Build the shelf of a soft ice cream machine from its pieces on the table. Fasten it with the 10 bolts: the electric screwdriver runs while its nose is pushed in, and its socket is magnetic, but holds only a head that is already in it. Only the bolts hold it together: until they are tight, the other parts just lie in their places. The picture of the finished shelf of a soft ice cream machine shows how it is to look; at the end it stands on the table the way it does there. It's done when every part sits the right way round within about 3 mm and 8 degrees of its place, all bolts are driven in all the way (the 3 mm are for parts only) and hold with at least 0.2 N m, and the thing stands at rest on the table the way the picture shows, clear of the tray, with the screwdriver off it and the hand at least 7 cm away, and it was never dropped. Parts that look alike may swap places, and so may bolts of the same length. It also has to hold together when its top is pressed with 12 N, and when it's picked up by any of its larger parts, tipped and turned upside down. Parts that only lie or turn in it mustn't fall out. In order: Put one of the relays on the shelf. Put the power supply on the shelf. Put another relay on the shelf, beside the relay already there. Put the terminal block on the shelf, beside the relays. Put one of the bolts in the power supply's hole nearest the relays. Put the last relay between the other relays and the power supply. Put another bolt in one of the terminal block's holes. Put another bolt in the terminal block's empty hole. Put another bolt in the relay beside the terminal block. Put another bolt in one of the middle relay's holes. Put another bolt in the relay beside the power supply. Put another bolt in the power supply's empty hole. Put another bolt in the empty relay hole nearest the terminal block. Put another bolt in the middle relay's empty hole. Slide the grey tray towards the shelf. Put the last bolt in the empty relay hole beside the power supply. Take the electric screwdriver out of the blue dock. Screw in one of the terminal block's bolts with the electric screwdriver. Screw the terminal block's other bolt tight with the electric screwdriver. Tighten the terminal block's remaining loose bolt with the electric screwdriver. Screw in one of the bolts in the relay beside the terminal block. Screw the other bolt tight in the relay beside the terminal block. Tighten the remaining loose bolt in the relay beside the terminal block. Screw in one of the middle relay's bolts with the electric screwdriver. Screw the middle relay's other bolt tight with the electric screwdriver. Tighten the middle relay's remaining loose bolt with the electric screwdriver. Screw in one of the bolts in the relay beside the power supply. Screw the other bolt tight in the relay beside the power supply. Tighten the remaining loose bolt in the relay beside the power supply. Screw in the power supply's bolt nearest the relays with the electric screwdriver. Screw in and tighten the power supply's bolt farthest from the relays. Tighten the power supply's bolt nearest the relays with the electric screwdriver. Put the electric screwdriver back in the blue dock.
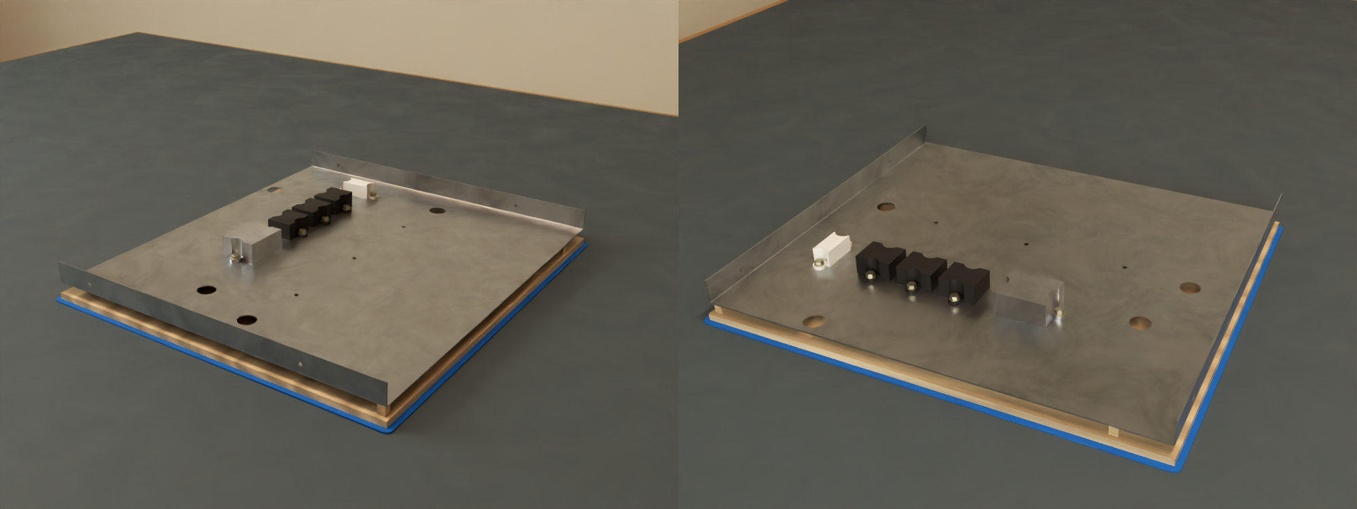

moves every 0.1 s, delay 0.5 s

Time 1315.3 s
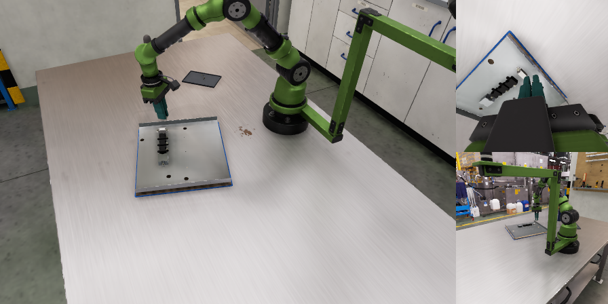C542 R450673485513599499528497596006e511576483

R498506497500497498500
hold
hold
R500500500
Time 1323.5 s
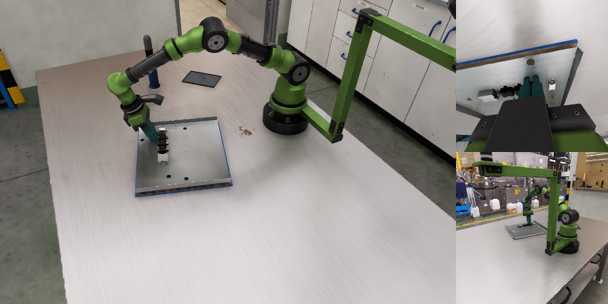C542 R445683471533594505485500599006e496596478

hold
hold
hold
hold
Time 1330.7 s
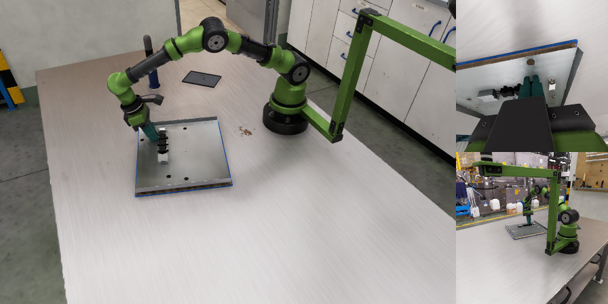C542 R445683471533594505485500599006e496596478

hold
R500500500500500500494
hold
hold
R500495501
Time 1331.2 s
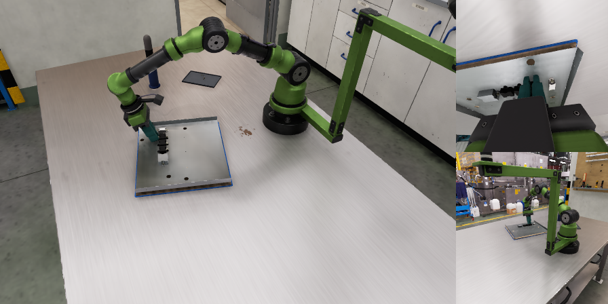C542 R445683470533594505485500599015e496596478

R500488502500501500496
R503485510500509504500
R507485522501520508500
R509486530502527511506
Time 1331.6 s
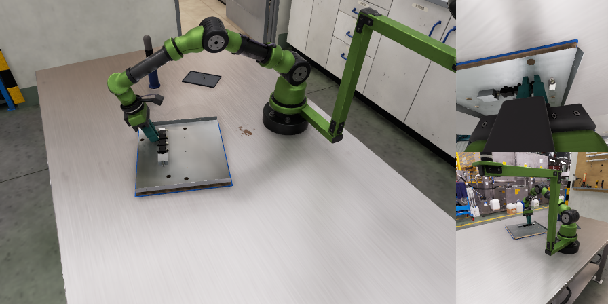C542 R445683470533594505485500599011e496596478

R510488534502530512500
R511489535502530511500
R511490536503531509500
R511491536503532507500
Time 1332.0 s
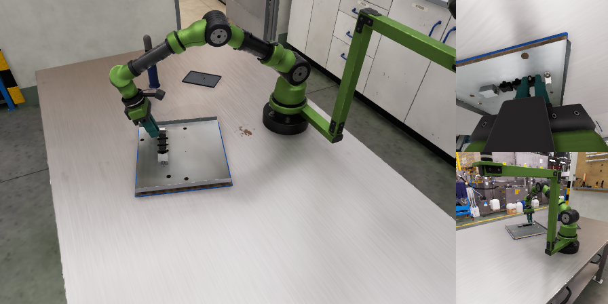C542 R446678474529596502495499600015e498592479

R511493537503532505500
R511494538503532503500
R511495537503532502500
R511496537503532502500
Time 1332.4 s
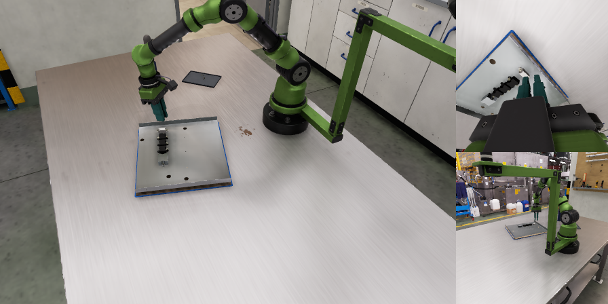C542 R451673488512599496539499592011e509577484

R512497537502532501500
R511498537502532501500
R511499537502532500500e498501501
R511499537502533500500
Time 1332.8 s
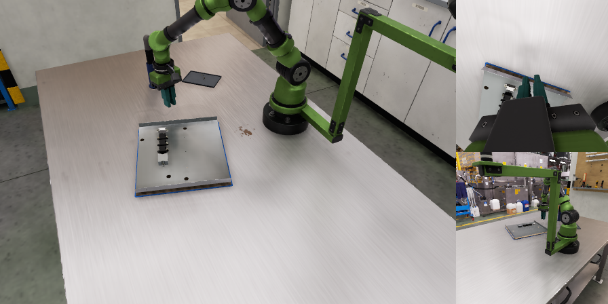C542 R456670504503600497578500563011e516571487

R511500537503533500500
R511501538503532499500
R511502537502532499500
R511502537502532499500
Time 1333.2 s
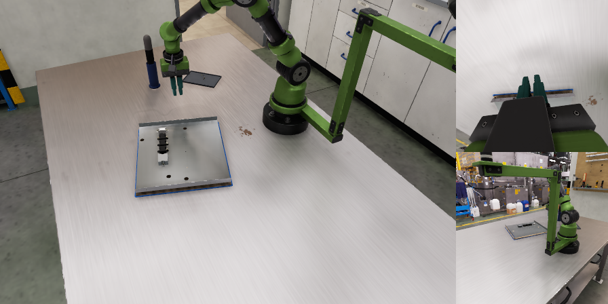C542 R460669518500600499597500525011e518569490

R511502537503532498500
R512503537504532497500
R512504537504532496500
R512505537504532495500
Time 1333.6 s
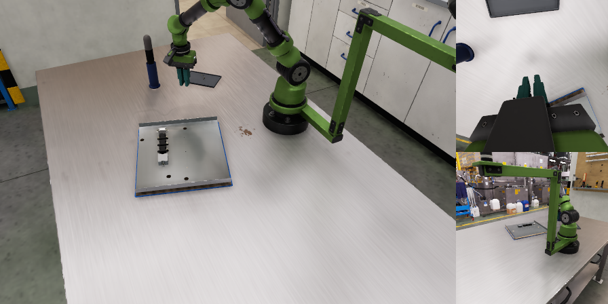C542 R466669537501600502595499470011e516571491

R511506536504531493500
R510507536504531491500
R510509536504530489500
R510510534503529487500
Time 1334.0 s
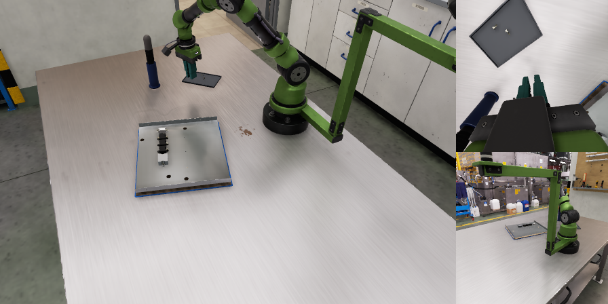C542 R471670551506600505574499433011e509575494

R509511532502529486500
R508509527502524488500
R506507519502517491500
R503504511502510495500
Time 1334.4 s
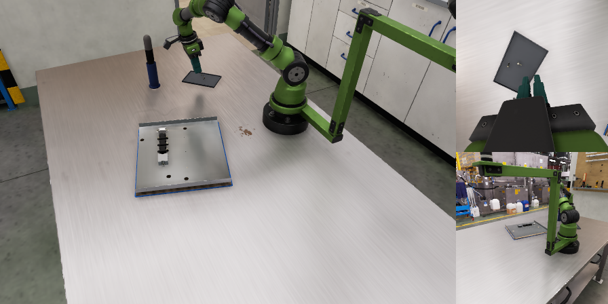C542 R476673568521598504529498404011e500584502

hold
hold
hold
R500500500
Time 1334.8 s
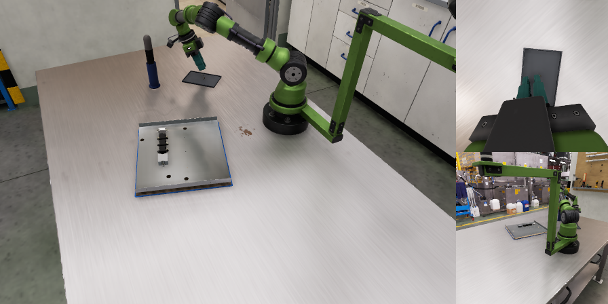C542 R480677581539592495491499400011e492599517

hold
hold
hold
hold
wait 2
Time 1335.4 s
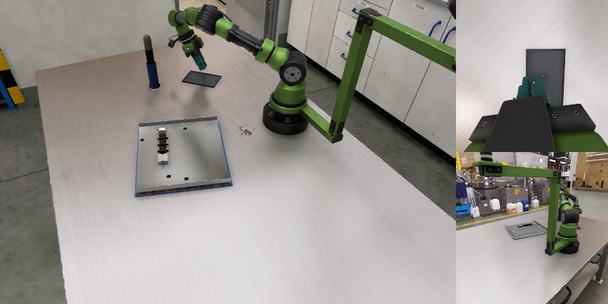C542 R481678583542591494485500401011e491602521

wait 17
R500502500
R500508500500499500500
R500513500500498500500
R499515500500498500500
R499514500
R499510501500499500500
R500506500
hold
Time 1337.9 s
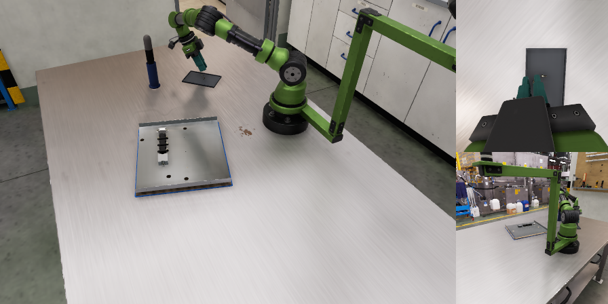C542 R481680583542591495486500401011e491603521

hold
hold
hold
hold
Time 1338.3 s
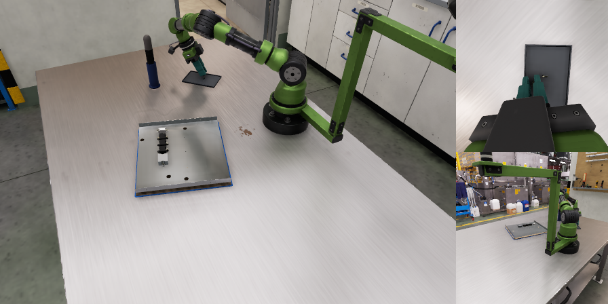C542 R480685583542591495488500401011e490606521

hold
R500500500500500500497
R500500500500500500504
hold
R500500500500500500504
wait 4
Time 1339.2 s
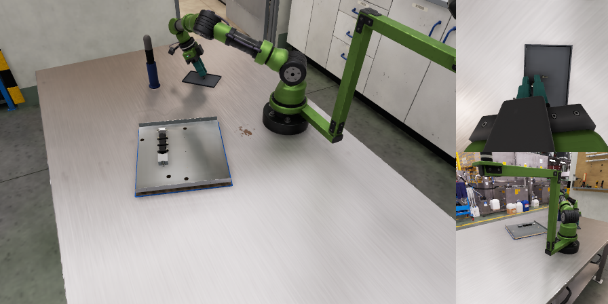C542 R481685583542591495488500401007e490606521

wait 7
R500496500
R500492500500499500500
R499492500500490500500
R498495500500478500500
R497497501500471500500
R497497501500469500500
R497499501500468500500
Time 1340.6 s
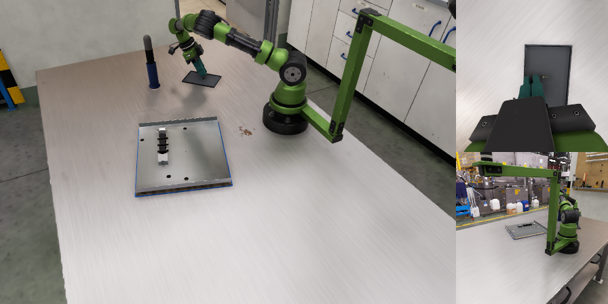C542 R481685583542591495488500401006e490606521

R497500501500467500500
R497501501500468500500
R497502500501468500500
R498504500501472500500
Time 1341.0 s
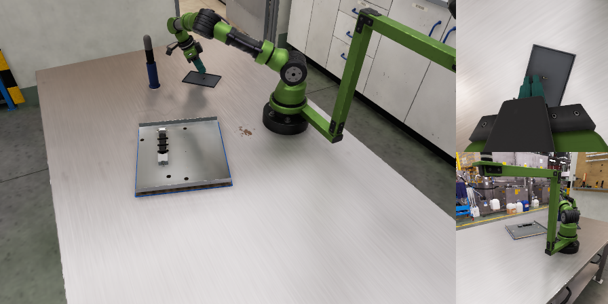C542 R480682583542591504510500400006e489603515

R498505500500479500500
R498506500499488500500
R499506500500495500500
R501504500
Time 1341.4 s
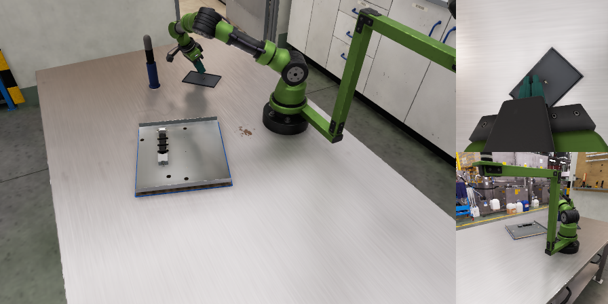C542 R479682584533591525560500420006e491598505

hold
hold
hold
hold
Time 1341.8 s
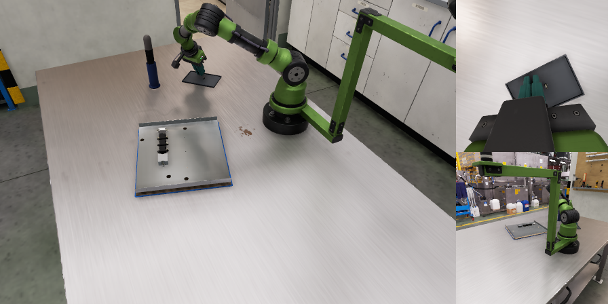C542 R478684584524591535582500443006e492595502

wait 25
R500501500500500500514
R500501500500500500505
hold
hold
hold
hold
R500500500
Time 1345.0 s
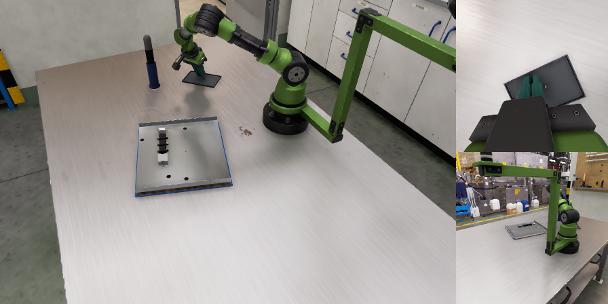C542 R478685584523591535583501444006e492595502

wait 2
R499499500503500498500
R499498500507500495500
R500496499513500491500
R501494499518500488500e487539462
R500493499521500486500
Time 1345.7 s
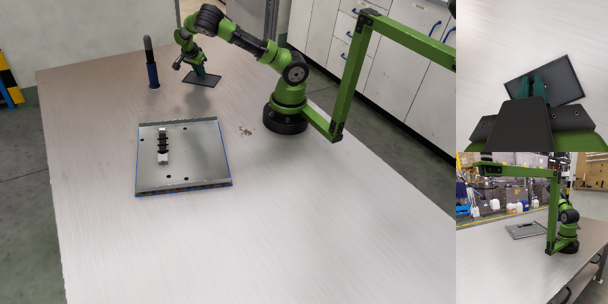C542 R478685584523591535583501444011e492595502

R499492499522500486500e492558461
R498493499518500488500
R499496499512500492500
R500498499507500496500
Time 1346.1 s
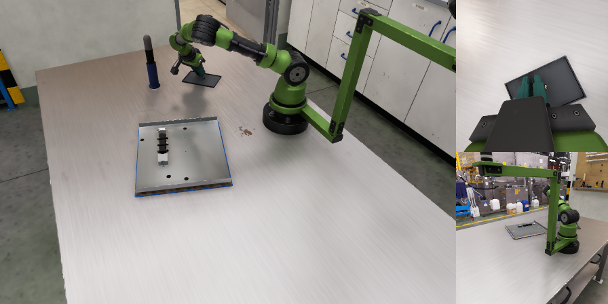C542 R478684583532582547583500444011e490600495

hold
R500500500
hold
hold
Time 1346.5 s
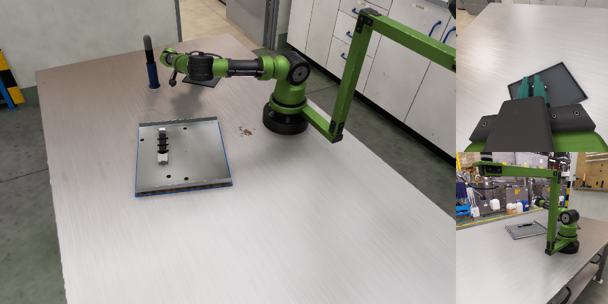C542 R477681583546558567583500444011e486622480

hold
hold
hold
hold
hold
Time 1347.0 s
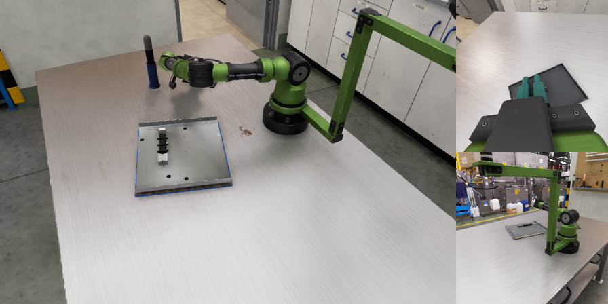C542 R477681583547554570583501444011e486626478

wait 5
R500502500
R500506500
R500508500
R500507500
R500505500
hold
hold
hold
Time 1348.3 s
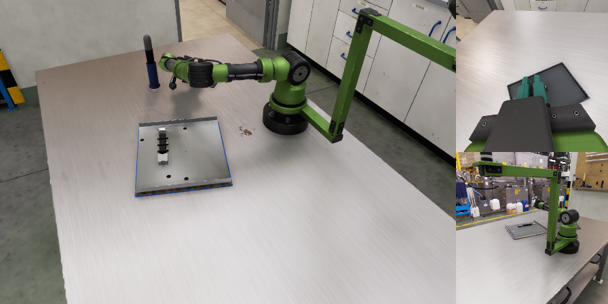C542 R477682583547555570583501444011e486626478

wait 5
R500499500500500500496
hold
hold
R500500501500500500504
R500501500500500500497
R500500500
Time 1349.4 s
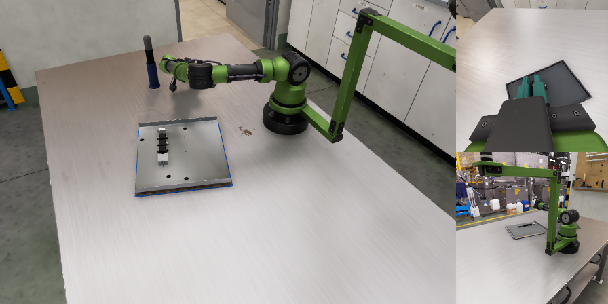C542 R477684583547555570583501444011e486628478

hold
R500500500500500500504
R500500500500500500490
hold
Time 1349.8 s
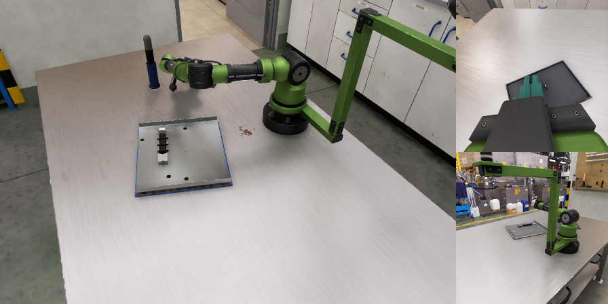C542 R477684583547555569583501444005e486627478

hold
hold
hold
hold
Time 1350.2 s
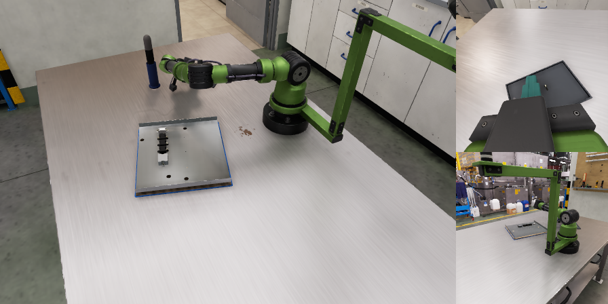C542 R477684583547555570583501444000e486628478

hold
hold
hold
hold
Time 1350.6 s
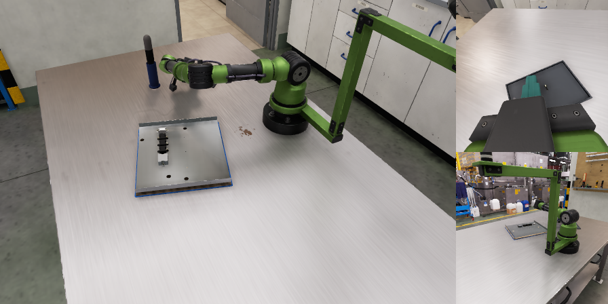C542 R477684583547555570583501444000e486628478

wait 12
R500500500500500500514
R500500500500500500511
hold
hold
R500498500
R500492500
R501487501496499502500
R503489503487496507500
R505493505479494512500
